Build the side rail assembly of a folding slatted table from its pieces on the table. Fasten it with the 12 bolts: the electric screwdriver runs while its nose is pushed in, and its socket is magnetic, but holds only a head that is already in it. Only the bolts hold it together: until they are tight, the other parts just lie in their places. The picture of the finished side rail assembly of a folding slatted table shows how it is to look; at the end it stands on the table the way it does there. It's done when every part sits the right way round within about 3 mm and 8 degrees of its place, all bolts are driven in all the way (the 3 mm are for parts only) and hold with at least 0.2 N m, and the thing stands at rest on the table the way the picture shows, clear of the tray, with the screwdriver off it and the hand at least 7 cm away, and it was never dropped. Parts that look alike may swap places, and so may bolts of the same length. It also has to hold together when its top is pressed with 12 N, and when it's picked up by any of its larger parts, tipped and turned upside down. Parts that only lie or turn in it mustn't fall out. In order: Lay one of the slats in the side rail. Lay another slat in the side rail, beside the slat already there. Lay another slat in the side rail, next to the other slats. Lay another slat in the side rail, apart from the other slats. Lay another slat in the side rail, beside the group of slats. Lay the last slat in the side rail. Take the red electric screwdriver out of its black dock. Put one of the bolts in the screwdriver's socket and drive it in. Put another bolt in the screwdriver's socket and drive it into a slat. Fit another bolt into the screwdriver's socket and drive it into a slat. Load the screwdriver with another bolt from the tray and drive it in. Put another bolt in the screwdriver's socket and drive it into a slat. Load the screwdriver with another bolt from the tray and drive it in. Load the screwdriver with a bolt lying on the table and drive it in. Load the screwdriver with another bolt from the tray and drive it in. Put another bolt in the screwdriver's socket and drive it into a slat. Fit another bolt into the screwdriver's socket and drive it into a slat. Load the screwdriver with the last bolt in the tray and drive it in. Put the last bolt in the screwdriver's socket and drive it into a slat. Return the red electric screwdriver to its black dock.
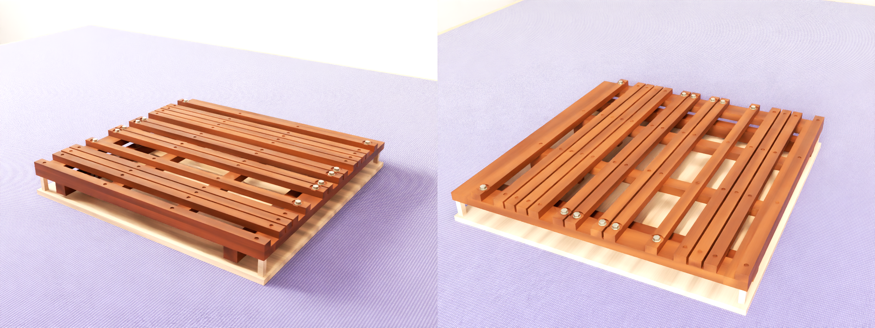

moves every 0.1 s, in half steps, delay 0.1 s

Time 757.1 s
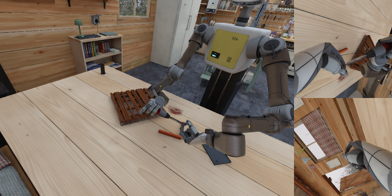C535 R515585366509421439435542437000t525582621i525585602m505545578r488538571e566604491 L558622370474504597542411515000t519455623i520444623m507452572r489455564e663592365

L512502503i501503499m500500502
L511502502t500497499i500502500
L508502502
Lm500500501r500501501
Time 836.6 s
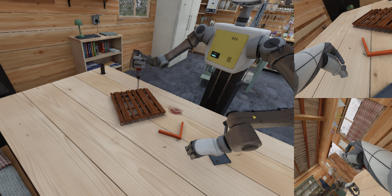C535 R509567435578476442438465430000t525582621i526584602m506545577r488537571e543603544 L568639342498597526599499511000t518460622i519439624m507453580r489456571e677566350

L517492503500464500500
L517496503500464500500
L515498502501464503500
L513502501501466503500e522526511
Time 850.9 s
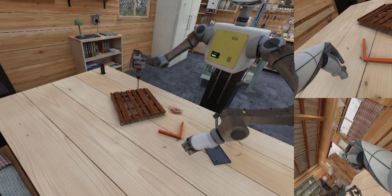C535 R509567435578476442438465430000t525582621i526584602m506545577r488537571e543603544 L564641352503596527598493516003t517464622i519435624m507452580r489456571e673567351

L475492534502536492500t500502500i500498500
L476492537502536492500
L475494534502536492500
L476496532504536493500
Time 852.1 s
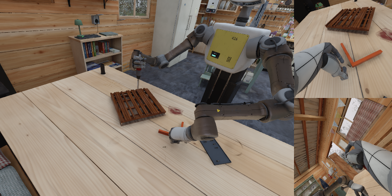C535 R509567435578476442438465430000t525582621i526584602m506545577r488537571e544603544 L555647365526593524592484463006t517465622i519433624m507452580r489456571e647570357

L500502500
hold
hold
L503498502
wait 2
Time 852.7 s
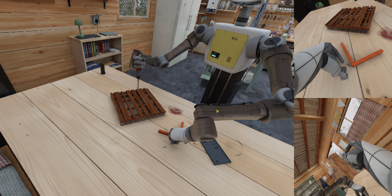C535 R509567435578476442438465430000t525582621i526584602m506545577r488537571e543603544 L555647365526593524592484464006t517465622i519433624m507452580r489456571e646570357

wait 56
L504500505i500499500
L504508512
L508512519498502499500t500501501
L508514519
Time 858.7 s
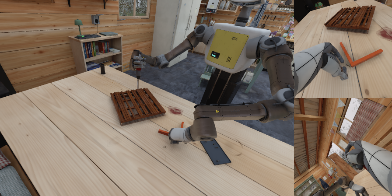C535 R509567435578476442438465430000t525582621i526584602m506545577r488537571e543603544 L556649366527593524591483463007t517466622i519433624m507452580r489456571e647571357

L505514515t500501500
L504512509
L502510504
L502506501
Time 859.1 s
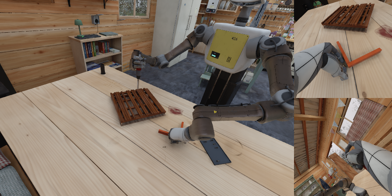C535 R509567435578476442438465430000t525582621i526584602m506545577r488537571e543603544 L556652368527593523591483463008t517466622i519433624m507452580r489456571e647572358

L503504502
L504506500
Li499498501
hold
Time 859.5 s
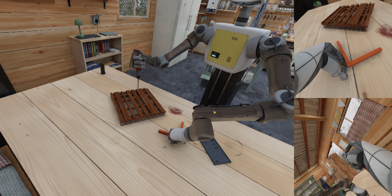C535 R509567435578476442438465430000t525582621i526584602m506545577r488537571e543603544 L556653368527594523591483463007t517466622i519434623m507452580r489456571e647573358

Lt500499500i499499501
Lt501495500i500503501
hold
Lt501495500i500503501
Lt501495500i500503501
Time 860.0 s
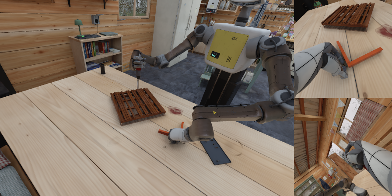C535 R508567435578476442438465430000t525582621i526584602m506545577r488537571e543603544 L556653368527594523591483463001t518462622i519437623m507453580r489456571e647573358

Lt501495500i500503501
Lt501495500i500503501
Lt500499500i499500500
Lt500497499i500502499m500500498r500500499
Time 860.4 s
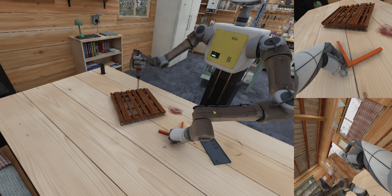C535 R509567435578476442438465430000t525582621i526584602m506545577r488537571e543603544 L556653368527594523591483463000t518457622i519439624m507453580r489456571e647573358

Lt500497498i501504498m500500496r500500497
Lt500496499r500500497
Lt500497499m500500497r500500497
Lt500497500m500500497r500500497
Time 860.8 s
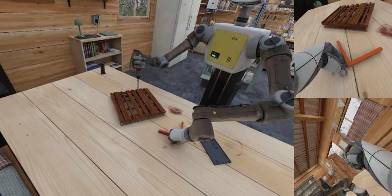C535 R509567435578476442438465430000t525582621i526584602m506545577r488537571e543603544 L556653368527593523591483463000t519456621i520439623m507452576r489456568e647573358

Lm500500497r500500497
Lt500498500m500500497r500500497
Lm500500497r500499497
Lm500500497
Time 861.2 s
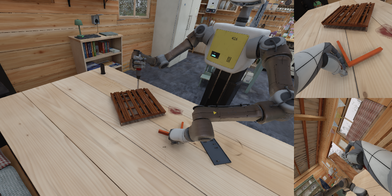C535 R509567435578476442438465430000t525582621i526584602m506545577r488537571e543603544 L556653368527593523591483463000t519456621i519439623m507452573r489456564e647573358

Lr500499499
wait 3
L508502502
L510502499
L514500497
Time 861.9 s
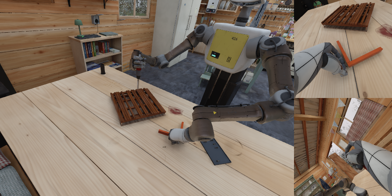C535 R509567435578476442438465430000t525582621i526584602m506545577r488537571e543603544 L556653368527593523591483463000t519456621i519439623m507452570r489455563e647573358

L515500495
L517500494
L519498492t500498499
L518496490t500497499i500503499r500499499
